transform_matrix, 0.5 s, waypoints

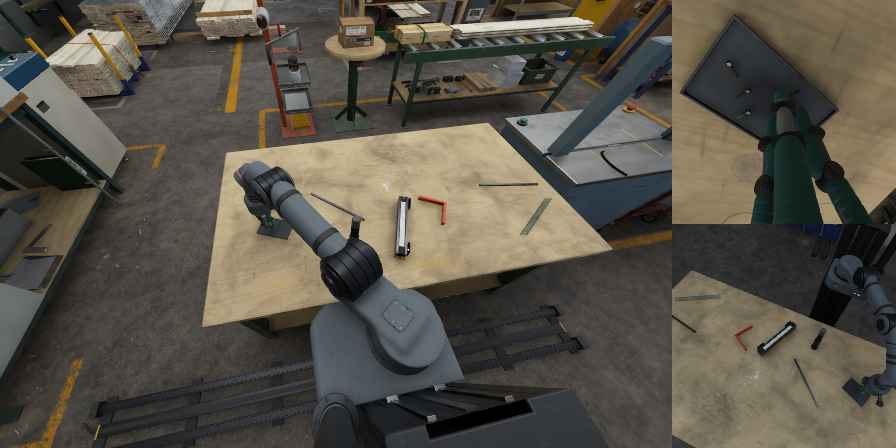R 613 347 31, -1 0 -100, -88 47 1, 18. Base. Camera 10 156 867, 55 -10 -83, -18 -98 0
matrix: -0.473 -0.881 -0.008 0.613 -0.881 0.473 0.003 0.347 0.001 0.008 -1.000 0.031; gripper: 0.018
base: 0.000 0.000 0.000

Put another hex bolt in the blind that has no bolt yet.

matrix: -0.465 -0.885 -0.007 0.614 -0.885 0.465 0.003 0.347 0.000 0.007 -1.000 0.018; gripper: 0.017
